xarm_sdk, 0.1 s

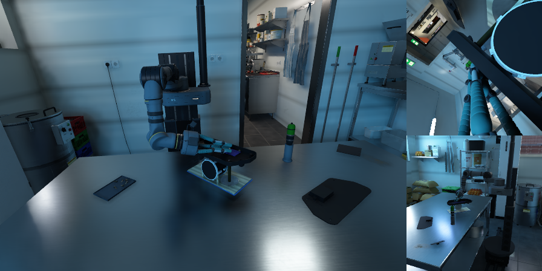R 544 232 146, -7 97 -24, 2 -24 -97, 12. Base. Camera 1294 107 512, -93 3 -37, 5 100 -5
arm.set_servo_cartesian([543.6, 232.4, 146.4, -103.9, 0.1, 4.1])
arm.set_gripper_position(77)
base.move(0.0, 0.0, 0.0)

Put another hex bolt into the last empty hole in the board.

arm.set_servo_cartesian([543.6, 232.4, 143.4, -103.9, 0.1, 4.1])
arm.set_gripper_position(45)
base.move(0.0, 0.2, 0.0)
